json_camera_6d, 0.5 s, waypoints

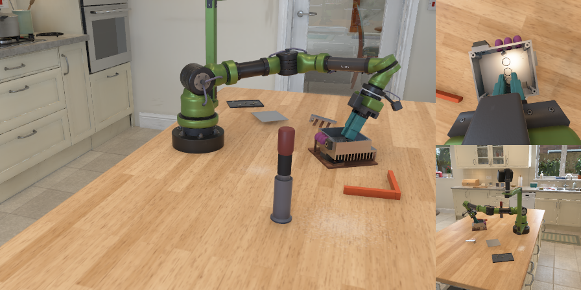R 391 -34 1225, -41 87 26, -19 -36 91, 14. Camera 485, 0 -93 -36
{"arm": {"position": [0.391, -0.034, 1.225], "rotation": [-0.890, -0.328, -0.317, -0.191, -0.362, 0.912], "gripper": 0.014}}

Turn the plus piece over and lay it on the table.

{"arm": {"position": [0.390, -0.063, 1.219], "rotation": [-0.871, -0.303, -0.386, -0.252, -0.398, 0.882], "gripper": 0.036}}
